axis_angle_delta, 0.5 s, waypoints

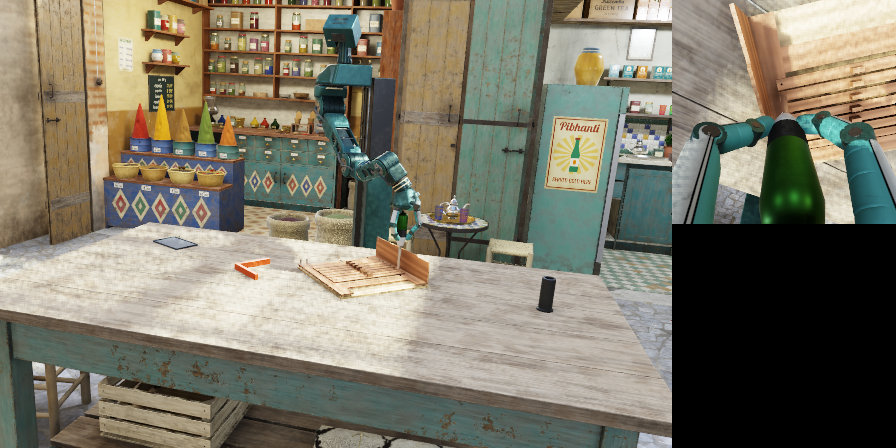R -84 571 139, 3 2 -100, 92 -40 2, 23, tips 0 -19 151, 18 11 151, -17 10 151. Base. Camera 468 2332 605, -18 -96 -23, -98 17 5

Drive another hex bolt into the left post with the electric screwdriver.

position: 0.1 0.0 -0.5; rotation: -0.88 0.40 0.24 0.1; gripper: 0.9; thumb: 0.1 2.2 -1.3; index: -3.9 -1.4 -2.7; middle: 3.6 -1.1 -2.3
base: 0.0 0.0 0.0
